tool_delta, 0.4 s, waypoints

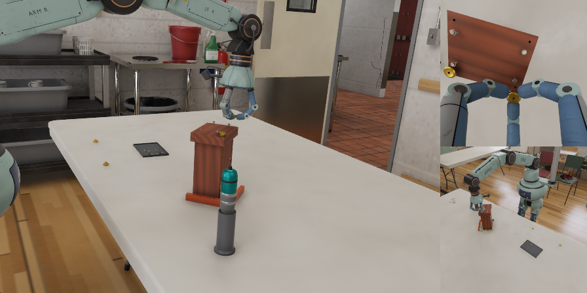R 53 276 1165, -6 100 -7, 56 9 82, 15, tips 0 -15 132, 14 7 132, -14 7 132. Base. Camera 494, 2 29 96, 100 -6 0

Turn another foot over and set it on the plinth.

R496501508500499500485t500503498i495498498m504497498 B500499500
